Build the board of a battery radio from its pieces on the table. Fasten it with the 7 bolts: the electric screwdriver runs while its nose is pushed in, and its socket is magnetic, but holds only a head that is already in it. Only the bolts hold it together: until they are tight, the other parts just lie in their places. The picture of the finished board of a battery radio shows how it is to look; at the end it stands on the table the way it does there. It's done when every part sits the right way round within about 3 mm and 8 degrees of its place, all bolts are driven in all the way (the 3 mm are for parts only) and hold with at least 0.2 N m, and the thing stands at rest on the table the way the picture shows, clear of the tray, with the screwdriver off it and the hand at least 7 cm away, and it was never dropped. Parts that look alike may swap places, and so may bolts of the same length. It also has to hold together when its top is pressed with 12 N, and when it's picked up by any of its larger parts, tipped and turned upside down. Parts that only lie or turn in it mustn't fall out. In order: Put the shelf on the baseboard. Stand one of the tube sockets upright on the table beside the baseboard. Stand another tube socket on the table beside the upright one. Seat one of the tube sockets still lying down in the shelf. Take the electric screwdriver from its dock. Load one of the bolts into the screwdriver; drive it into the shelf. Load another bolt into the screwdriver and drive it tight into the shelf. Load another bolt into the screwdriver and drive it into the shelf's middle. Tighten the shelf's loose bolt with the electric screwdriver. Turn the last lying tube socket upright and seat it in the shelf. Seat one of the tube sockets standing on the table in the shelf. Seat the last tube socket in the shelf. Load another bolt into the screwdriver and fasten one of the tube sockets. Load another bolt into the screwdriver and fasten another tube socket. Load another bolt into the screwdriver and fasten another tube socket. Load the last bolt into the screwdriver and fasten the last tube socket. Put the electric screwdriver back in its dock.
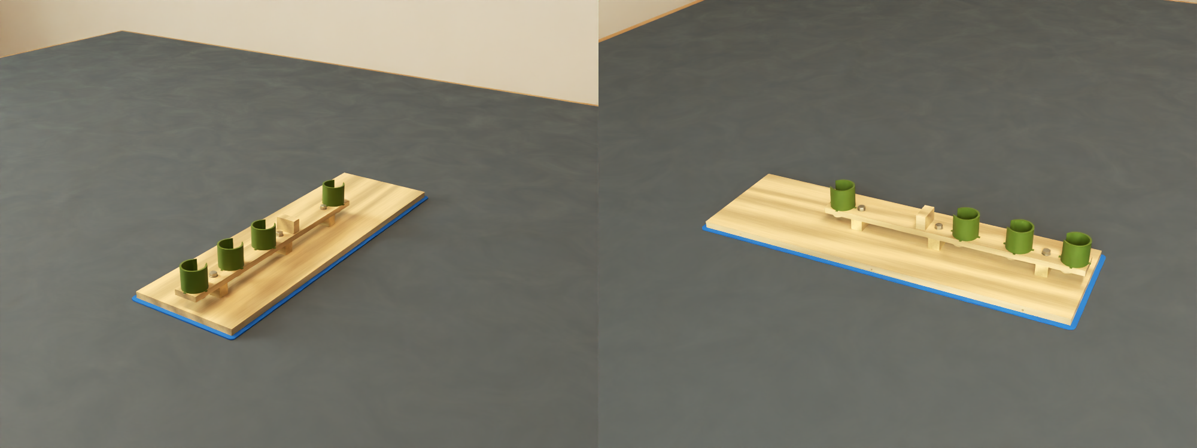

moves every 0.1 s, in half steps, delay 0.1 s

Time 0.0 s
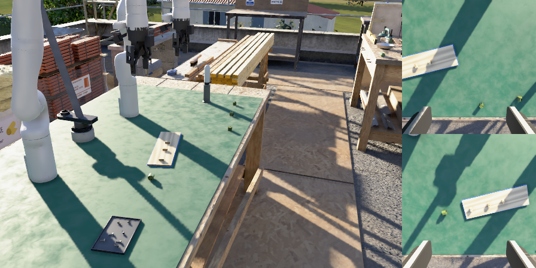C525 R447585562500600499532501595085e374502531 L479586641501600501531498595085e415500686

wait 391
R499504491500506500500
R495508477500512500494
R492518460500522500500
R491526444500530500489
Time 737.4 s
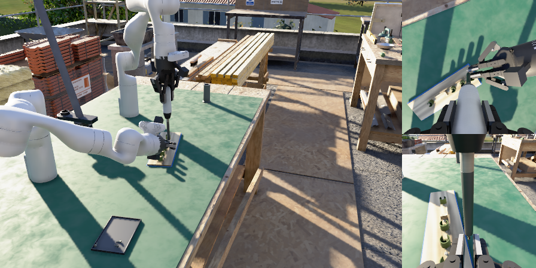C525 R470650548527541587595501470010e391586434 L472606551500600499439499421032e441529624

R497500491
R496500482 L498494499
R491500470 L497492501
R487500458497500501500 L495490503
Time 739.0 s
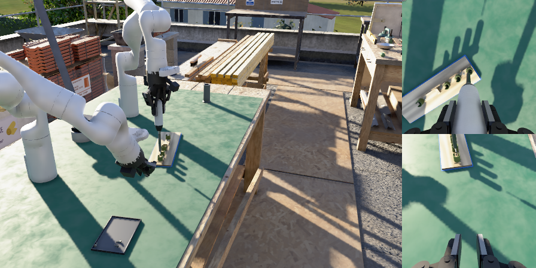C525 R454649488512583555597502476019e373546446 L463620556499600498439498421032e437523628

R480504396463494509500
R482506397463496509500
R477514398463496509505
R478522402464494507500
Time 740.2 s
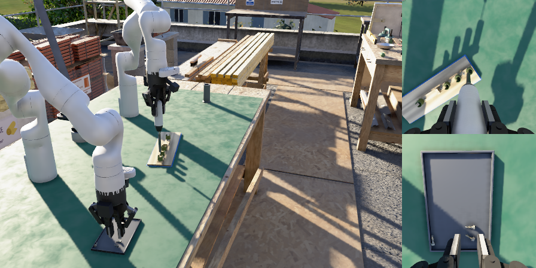C525 R443667441498600500598502482021e383539453 L463620556499600498439498421032e437523628

R500506500
hold
hold
hold
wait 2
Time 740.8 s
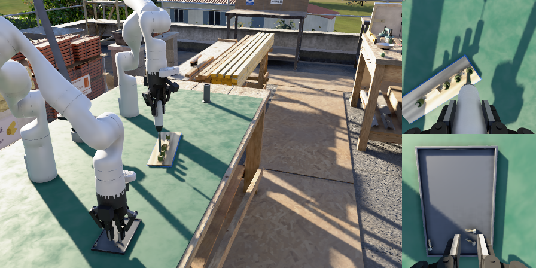C525 R443669441499600500598501482021e383540453 L463620556499600498439498421032e437523628

hold
hold
hold
hold
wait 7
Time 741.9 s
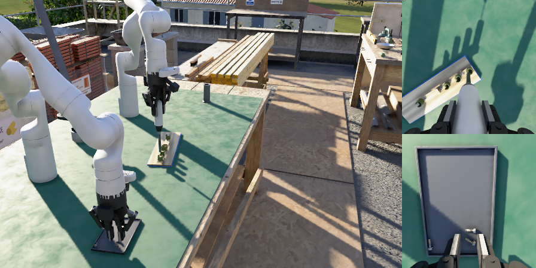C525 R443669441499600500598501482021e383540453 L463620556499600498439498421032e437523628

hold
hold
hold
hold
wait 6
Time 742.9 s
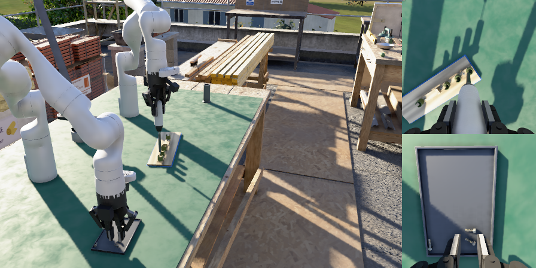C525 R443669441499600500598501482021e383540453 L463620556499600498439498421032e437523628

hold
hold
hold
hold
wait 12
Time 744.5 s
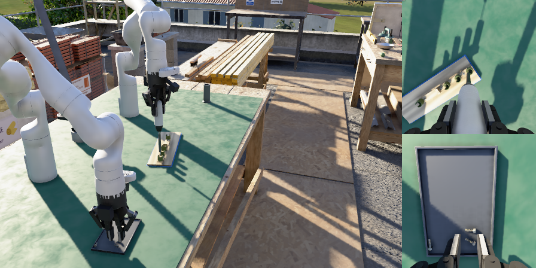C525 R443669441499600500598501482021e383540453 L463620556499600498439498421032e437523628

hold
hold
hold
hold
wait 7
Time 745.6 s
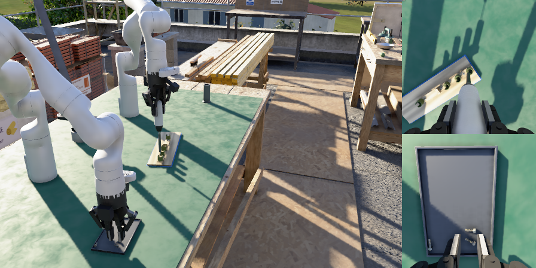C525 R443669441499600500598501482021e383540453 L463620556499600498439498421032e437523628

hold
hold
hold
hold
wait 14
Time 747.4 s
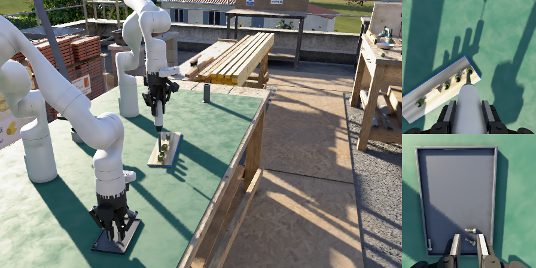C525 R443669441499600500598501482021e383540453 L463620556499600498439498421032e437523628

hold
hold
hold
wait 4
L499500502
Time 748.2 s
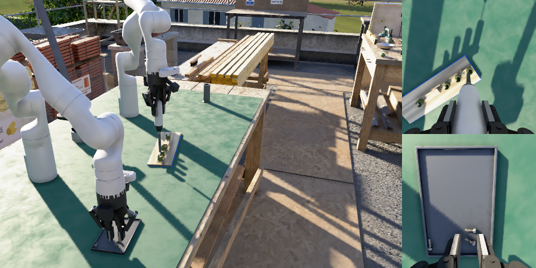C525 R443669441499600500598501482021e383540453 L463620556499600498439498421032e437523628

L499502502
L499504502
L500504500
L500506500
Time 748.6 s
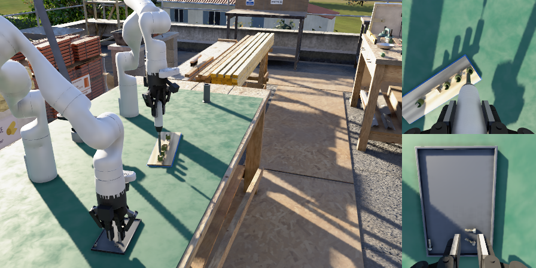C525 R443669441499600500598501482021e383540453 L463621556499600498439498421032e437523629

L500506500
L500506500
L500506500
L500506500
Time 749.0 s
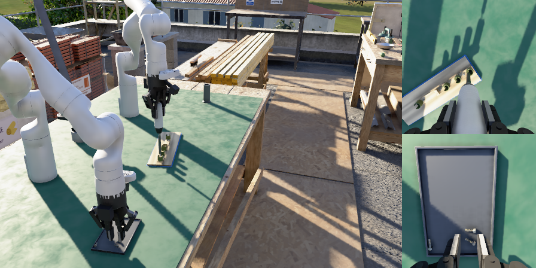C525 R443669441499600500598501482021e383540453 L463623556499600498439498421032e437524628

L499508502
L500508500
L502506501
L502502501
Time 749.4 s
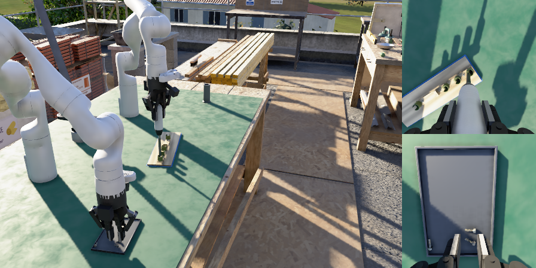C525 R443669441499600500598501482021e383540453 L463625556499600498439498421032e437524628

hold
hold
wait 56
L499500497
L499502497
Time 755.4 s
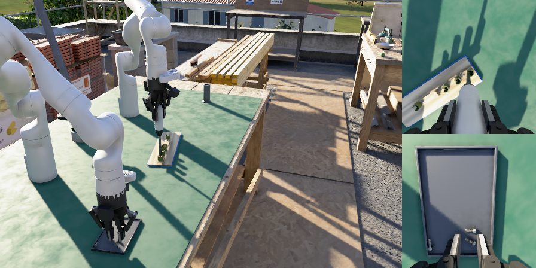C525 R443669441499600500598501482021e383540453 L463625556499600498439498421032e437524628

L499504497
L500502500
hold
hold
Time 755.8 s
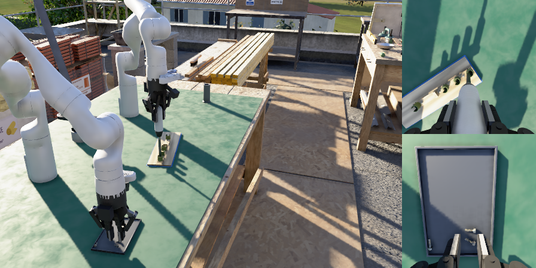C525 R443669441499600500598501482021e383540453 L463626556499600498439498421032e437524627

hold
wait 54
L500502500
L500506500
L500510500
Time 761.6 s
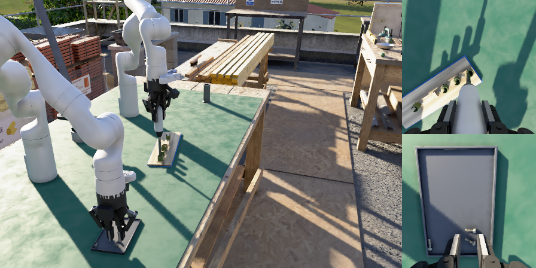C525 R443669441499600500598501482021e383540453 L463627556499600498439498421032e438524627

L500510500
L500510500
L500512500500502500500
hold
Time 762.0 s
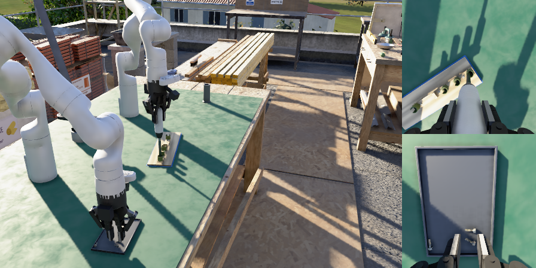C525 R443668441499600500598501482021e383540453 L463628556499600498439498421032e438525627

L500510500
L500512500
hold
L500512500
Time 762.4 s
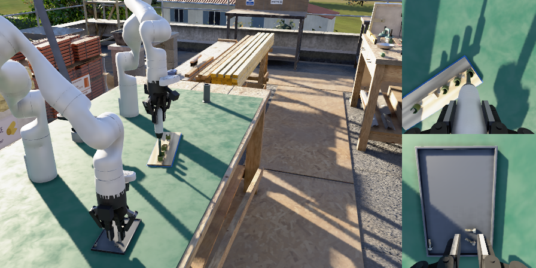C525 R443669441499600500598501482021e383540453 L463628555499600499439498421032e438525627

hold
hold
L500512500
hold
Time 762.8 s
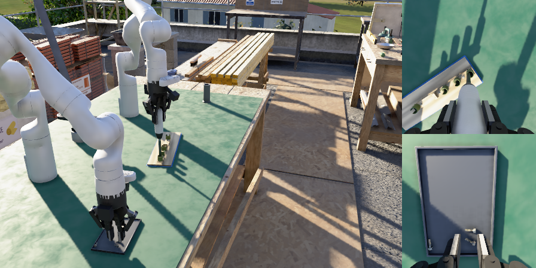C525 R443668441499600500598501482021e383540453 L463628555499600499439498421032e438525627

hold
L499512502498502499500
hold
hold
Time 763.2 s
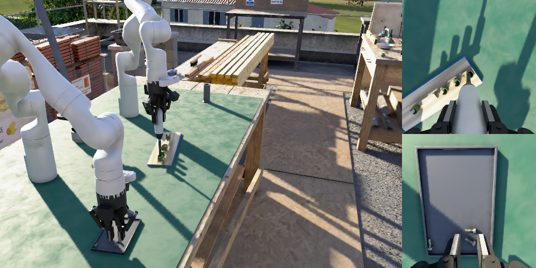C525 R443668441499600500598501482021e383540453 L463628556499600498438498422032e438525627

L500512500
L500512500
hold
hold
